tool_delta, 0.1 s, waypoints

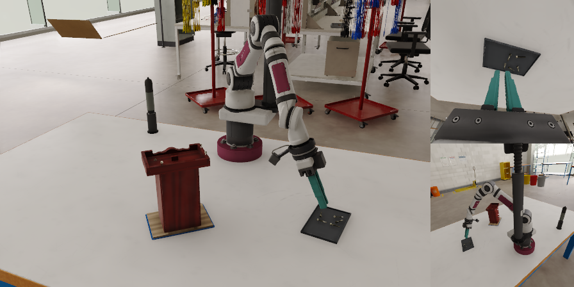R 273 574 887, 37 91 -19, 37 4 93, 11. Camera 649, -1 41 91, 100 2 0

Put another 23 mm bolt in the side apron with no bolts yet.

R492508545499490508504
